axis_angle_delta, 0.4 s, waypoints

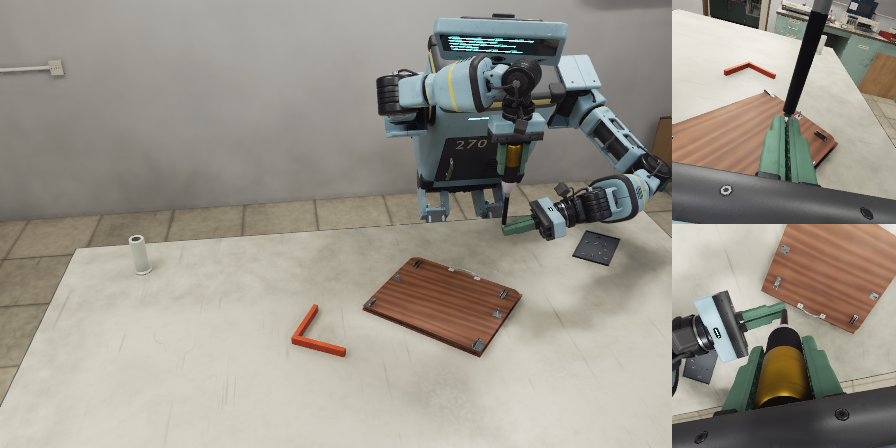R 554 -92 356, 1 0 -100, -2 -100 0, 35. L 553 -81 191, -1 -97 -24, -100 1 0, 2. Base. Camera 1791 -573 995, -85 6 -52, 8 100 -3

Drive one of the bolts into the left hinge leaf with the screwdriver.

right position: 0.0 0.0 0.1; gripper: 2.5
left position: 0.0 0.1 0.4; gripper: 0.0
base: 0.0 0.0 0.0
